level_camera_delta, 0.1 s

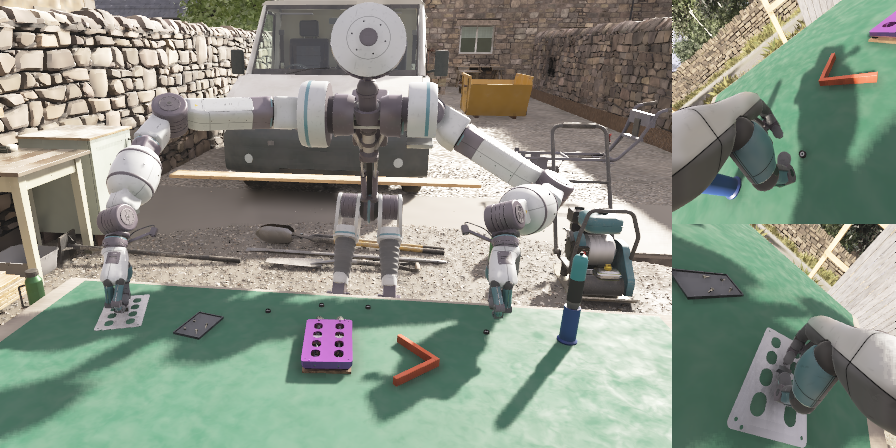R -586 681 1253, 0 100 -5, 11 -5 -99, 7, tips 24 39 133, 27 78 135, 8 54 93. L 404 632 1144, -1 100 -6, 13 6 99, 16, tips 24 -33 133, 26 -83 135, 8 -54 92. Base. Camera 689, 0 33 95, 100 0 0

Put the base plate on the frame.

R500503500500500500501t500501500i500500500m500501500 Lt500500500i500500500m500500500 B500500500
